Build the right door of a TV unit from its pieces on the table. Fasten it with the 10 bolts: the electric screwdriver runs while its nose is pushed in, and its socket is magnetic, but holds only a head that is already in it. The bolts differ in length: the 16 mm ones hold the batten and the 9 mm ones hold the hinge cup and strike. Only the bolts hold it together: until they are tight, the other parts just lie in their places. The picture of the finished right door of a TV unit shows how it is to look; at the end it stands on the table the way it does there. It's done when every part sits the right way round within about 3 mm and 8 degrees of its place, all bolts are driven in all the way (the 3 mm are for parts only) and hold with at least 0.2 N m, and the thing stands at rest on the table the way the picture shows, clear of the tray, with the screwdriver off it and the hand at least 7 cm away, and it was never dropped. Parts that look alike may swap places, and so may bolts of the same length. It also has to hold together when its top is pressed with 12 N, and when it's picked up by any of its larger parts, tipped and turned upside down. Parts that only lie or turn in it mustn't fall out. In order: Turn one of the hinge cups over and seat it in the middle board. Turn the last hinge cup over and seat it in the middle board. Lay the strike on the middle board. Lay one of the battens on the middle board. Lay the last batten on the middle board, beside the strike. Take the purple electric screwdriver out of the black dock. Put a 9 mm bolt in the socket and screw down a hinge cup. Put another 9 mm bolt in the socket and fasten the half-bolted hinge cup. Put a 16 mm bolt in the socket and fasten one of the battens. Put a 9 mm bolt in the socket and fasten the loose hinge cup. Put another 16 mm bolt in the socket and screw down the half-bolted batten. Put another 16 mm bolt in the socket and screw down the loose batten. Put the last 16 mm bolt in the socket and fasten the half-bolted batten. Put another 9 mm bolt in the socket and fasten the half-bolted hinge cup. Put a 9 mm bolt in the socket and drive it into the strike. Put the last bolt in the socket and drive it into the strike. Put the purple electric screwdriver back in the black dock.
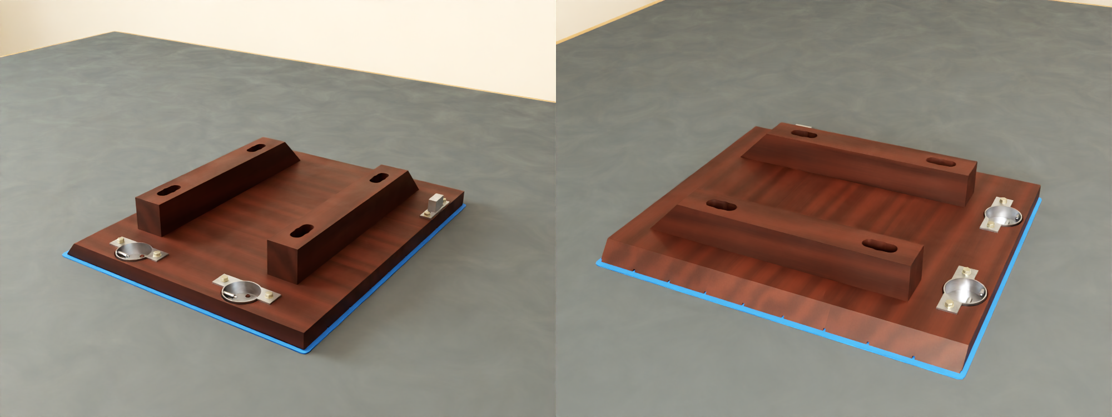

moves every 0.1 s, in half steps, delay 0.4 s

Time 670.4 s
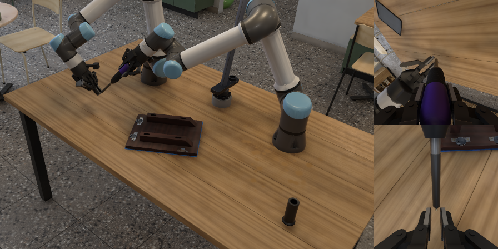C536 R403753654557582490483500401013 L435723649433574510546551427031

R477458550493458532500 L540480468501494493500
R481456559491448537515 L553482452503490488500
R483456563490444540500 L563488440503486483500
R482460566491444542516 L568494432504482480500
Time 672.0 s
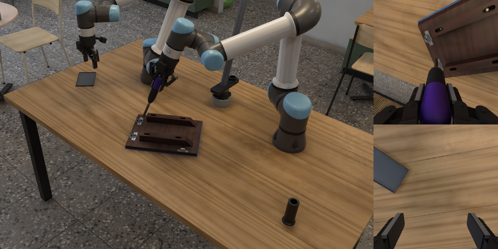C536 R390734684500600500565500424085 L478717605465594499584530454031

L576500426505482478500
L571500430503482479500
L559506442502486481500
L542516457502490486500
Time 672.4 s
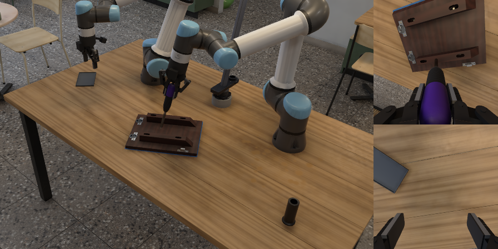C536 R390734684500600500565500424085 L493716589480598498593518468031

L525528473500494491500
L510534489
L503530497499498498500
L500520500
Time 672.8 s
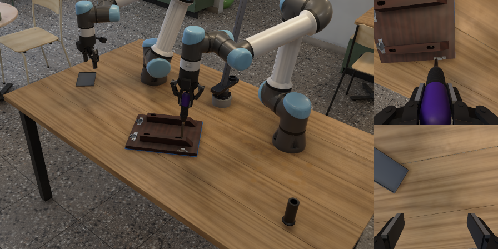C536 R390734684500600500565500424085 L507717575494600499598505480031

L500512500
hold
L500498500
hold
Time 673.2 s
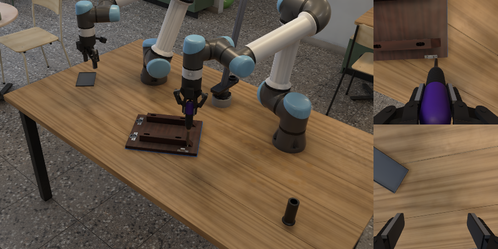C536 R390734684500600501565500424085 L511723571499600499599501483031

hold
hold
hold
hold
hold
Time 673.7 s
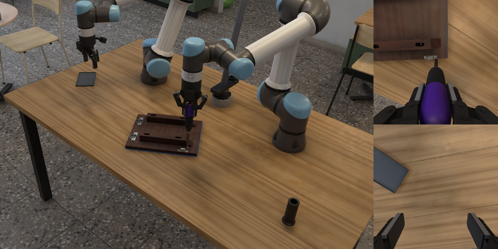C536 R390734684500600501565500424085 L511725571499600499599501483031

hold
hold
hold
hold
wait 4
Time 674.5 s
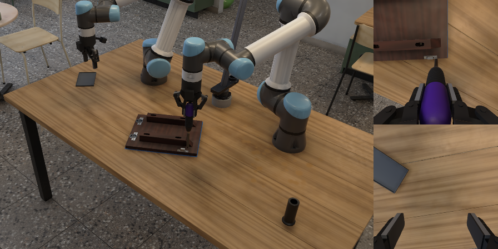C536 R390734684500600501565500424085 L511725571499600499599501483031

hold
hold
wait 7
L498502501
L499506503
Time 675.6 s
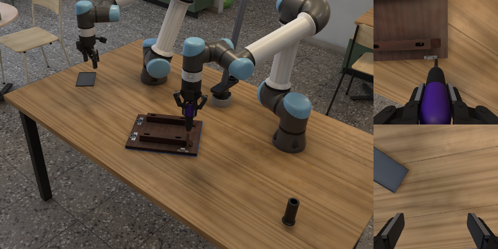C536 R390734684500600501565500424085 L511725571499600499599501483031

L500510504
L501512502
L500512500
L500510500
L500506500
L500504500
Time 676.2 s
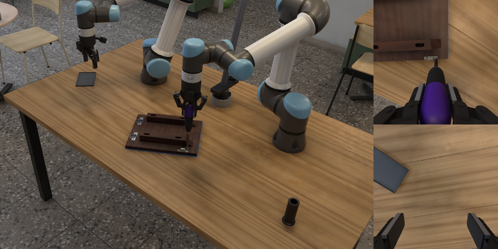C536 R390734684500600501565500424085 L510726572499600499599501483031

L500504500
L500504500
L500502500
L500502500
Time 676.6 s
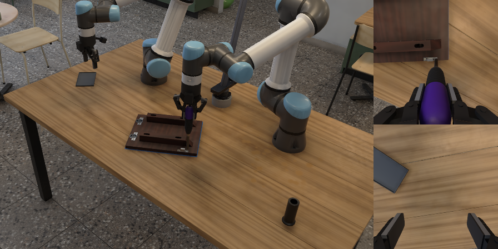C536 R390734684500600501565500424085 L511729572499600499599501483031

L500504500
L500504500
hold
hold
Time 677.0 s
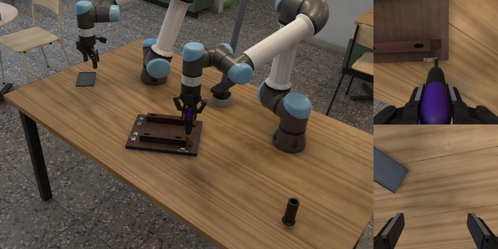C536 R390734684500600501565500424085 L511730572499600499599501483031

hold
hold
hold
L500500500
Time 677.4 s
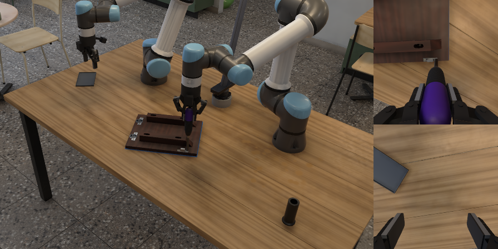C536 R390734684500600501565500424085 L510731572499600499599501483031

L500504500
L500508500
L500512500
hold
L500508500
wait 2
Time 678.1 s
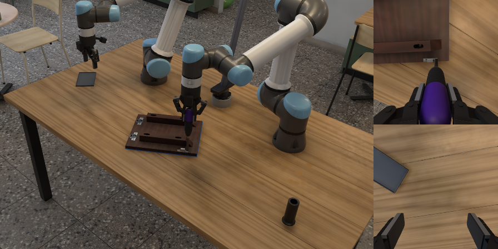C536 R390734684500600501565500424085 L510732572499600500599501483031

hold
hold
L500508500
L500510500
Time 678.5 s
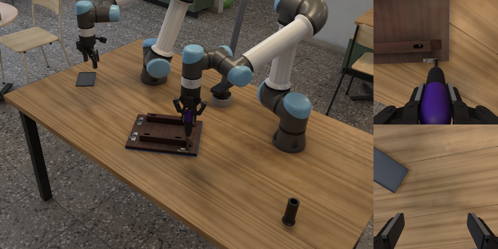C536 R390734684500600501565500424085 L510732572499600499599501483031

hold
hold
L501510502
hold
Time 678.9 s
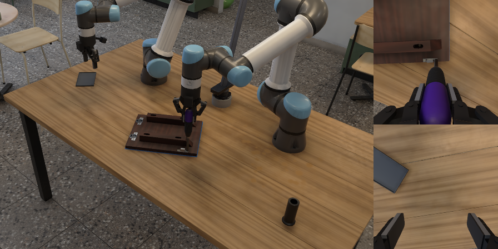C536 R390734684500600501565500424085 L510732572499600499599501483031

hold
hold
L500510500
hold
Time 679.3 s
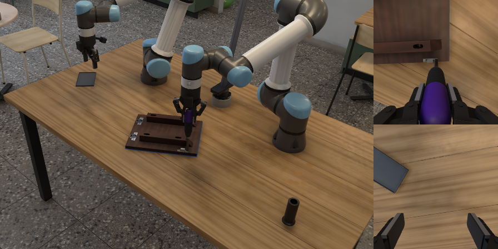C536 R390734684500600501565500424085 L510733572499600499599501483031

hold
hold
hold
L500510500
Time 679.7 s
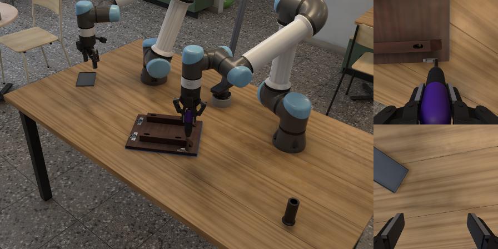C536 R390734684500600501565500424085 L510733572499600499599501483031

hold
hold
hold
L501510502
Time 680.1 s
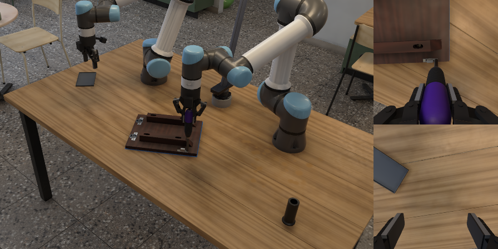C536 R390734684500600501565500424085 L510733572499600499599501483031

hold
hold
hold
L500510500
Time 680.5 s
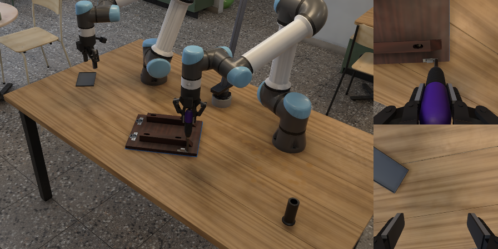C536 R390734684500600501565500424085 L510733572499600499599501483031

hold
hold
hold
hold
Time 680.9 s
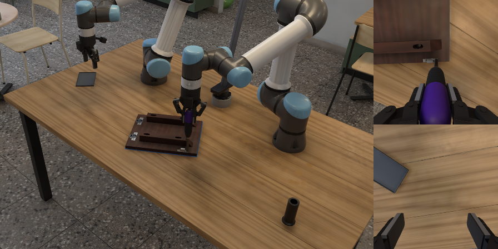C536 R390734684500600501565500424085 L510733572499600499599501483031

hold
hold
hold
hold
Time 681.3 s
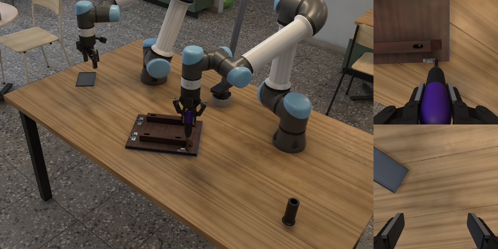C536 R390734684500600501565500424085 L510733572499600499599501483031

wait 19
L502506499
L502502499
L503488501
L503472501
L504454498
L506438495
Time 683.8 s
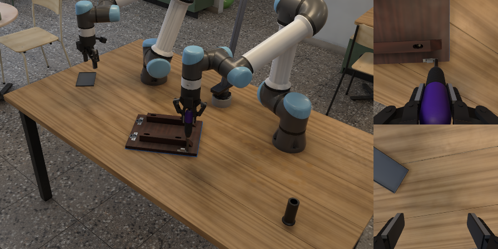C536 R390734684500600501565500424085 L510733572499600500599501483031

L518440483
L534450469
L551464452
L566476441
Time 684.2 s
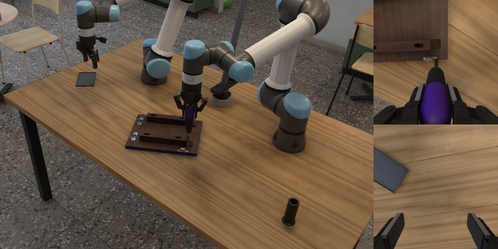C536 R390734684500600501565500424085 L511726572498600499599501483031

L572480436
L571478434
L575480433
L574484431
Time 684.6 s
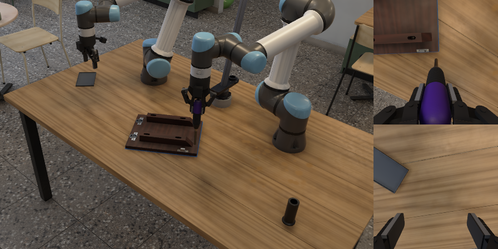C536 R390734684500600500565500424085 L520717564498600500599502483031

L573484429
L570480428
L572478427
L570478428
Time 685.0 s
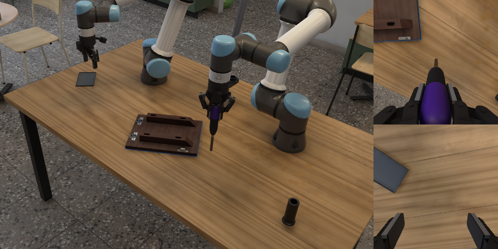C536 R390734684500600500565500424085 L536713549498600500599502483031

L571480430
L576482430
L577486432
L578488429
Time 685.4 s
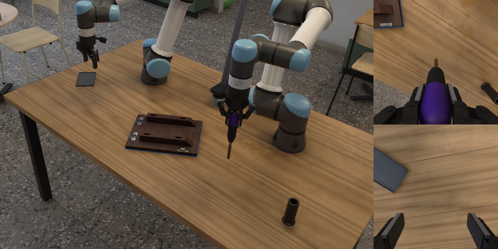C536 R390734684500600500565500424085 L551709534498600500599502483031

L575488428
L575486428
L571482430
L569478431
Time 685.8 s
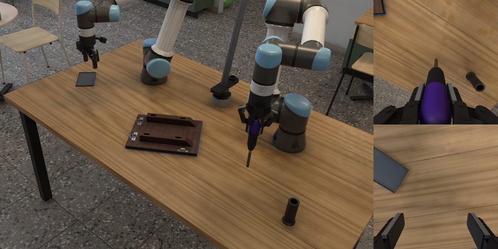C536 R390734684500600500565500424085 L567706518498600500599502483031

L571478430
L570484433
L567494436
L557504443
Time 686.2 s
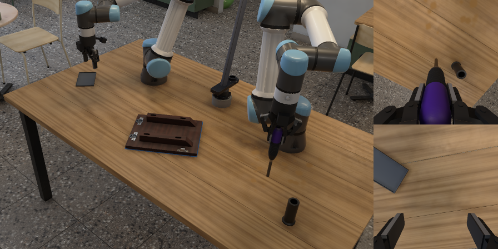C536 R390734684500600500565500424085 L583702503498600500599502483031

L539520460
L520532477
L507530492
L500524500
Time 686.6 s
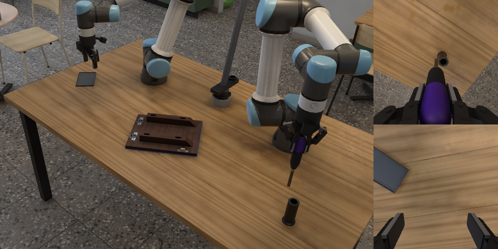C536 R390734684500600500565500424085 L598700489498600500599502483031

L498512501
L498504501
hold
hold
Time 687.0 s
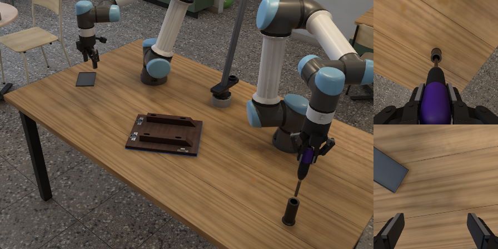C536 R390734684500600501565500424085 L602706484498600500599502483031

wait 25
L500502500
L502510499
L502522499
L503536501
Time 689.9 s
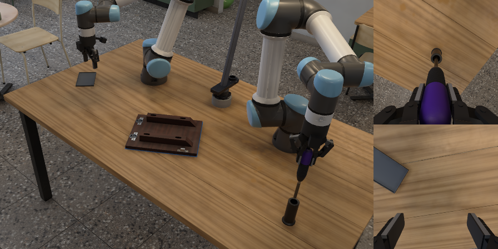C536 R390734684500600501565500424085 L602707484499600500599501483031

L501548502
L500560500
L499562498
L499558498
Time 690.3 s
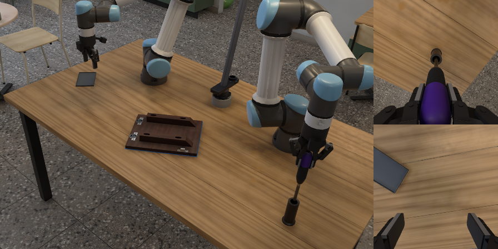C536 R390734684500600501565500424085 L602711484498600500599502483031

L498552501
L499540503
L499526503
L501516502
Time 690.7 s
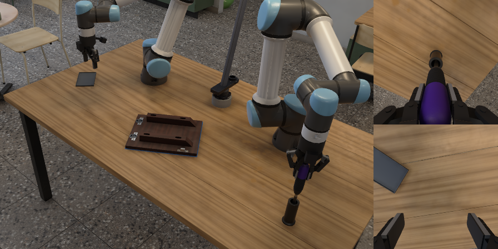C536 R390734684500600500565500424085 L602724484498600500599502483031

L500508500
L500502500
hold
hold
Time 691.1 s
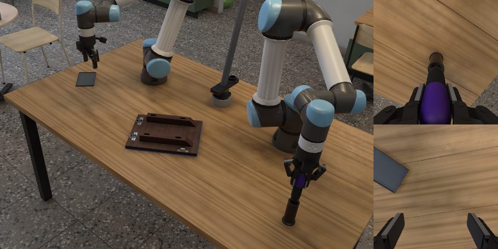C536 R390734684500600501565500424085 L602733484499600500599501483031

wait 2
L500500500
L500502500
L499504498
L497504499
L497504499
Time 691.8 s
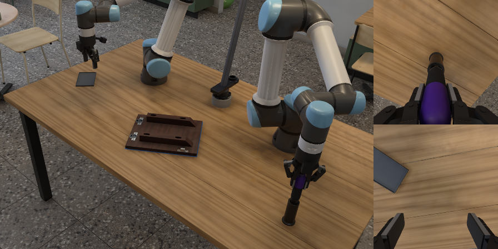C536 R390734684500600501565500424085 L602733484499600500599501483031

L497504499
L500506500
L499506498
L500496500
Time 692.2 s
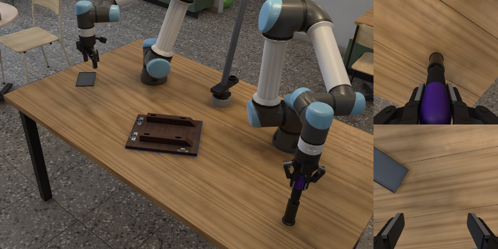C536 R390734684500600501565500424085 L601734484499600500599501483031

hold
hold
hold
hold
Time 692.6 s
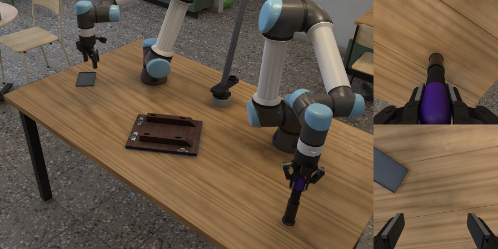C536 R390734684500600501565500424085 L601735484499600501599501483031

hold
hold
L499498498500500500525
L499500498
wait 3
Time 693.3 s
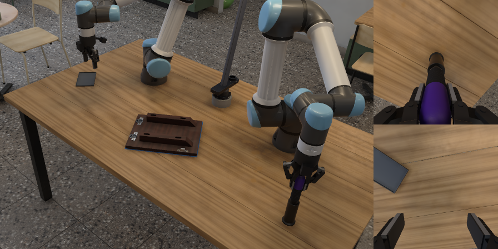C536 R390734684500600501565500424085 L601735484499600500599501483031

hold
hold
hold
L500498500
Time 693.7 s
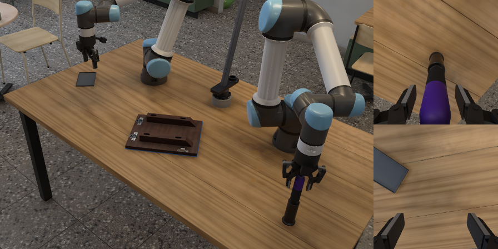C536 R390734684500600501565500424085 L601735484499600500599501483056

L501490502
L503482501500500500505
L502468499
L500454500
L497440499500500500503
L497426499500500500508
L498422501
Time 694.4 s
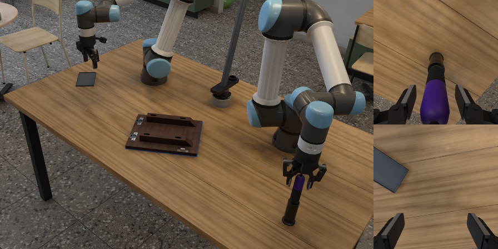C536 R390734684500600501565500424085 L602733484499600500599501483062

L502426504
L501442502
L498458501
L498480501503500501500
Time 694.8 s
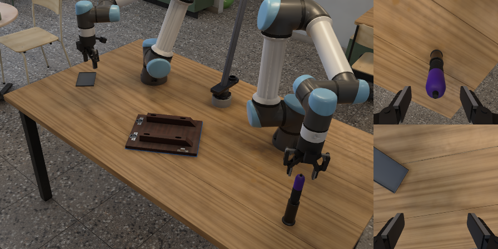C536 R390734684500600501565500424085 L601720484499600499599501483069

L500492500503500501504
hold
L499500498500500500500
L499500498500500500497
